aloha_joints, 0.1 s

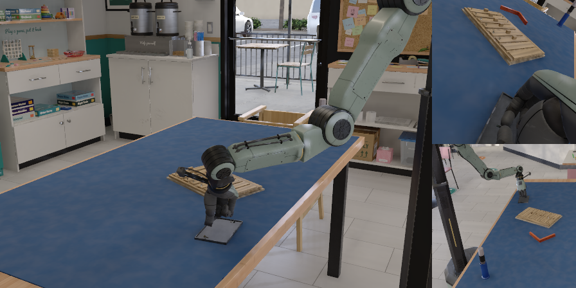R joints -16 26 60 -31 -102 133, 615 28 24, 18 -3 -98, -44 -89 -6, 0, tips 22 46 128, 25 66 130, 8 53 84, -13 49 75. Torso joints 705. Base. Camera 757 1294 637, -12 -95 -28, -99 12 -1
[-0.279, 0.461, 1.043, -0.540, -1.786, 2.329, 0.00, 0.022, 0.046, 0.128, 0.025, 0.066, 0.130, 0.008, 0.053, 0.084, -0.013, 0.049, 0.075, 0.705, 0.000, 0.000, 0.000]

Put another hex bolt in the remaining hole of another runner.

[-0.206, 0.423, 1.131, -0.556, -1.799, 2.094, 0.00, 0.022, 0.048, 0.128, 0.025, 0.065, 0.130, 0.008, 0.052, 0.084, -0.013, 0.049, 0.074, 0.705, 0.000, 0.000, 0.000]
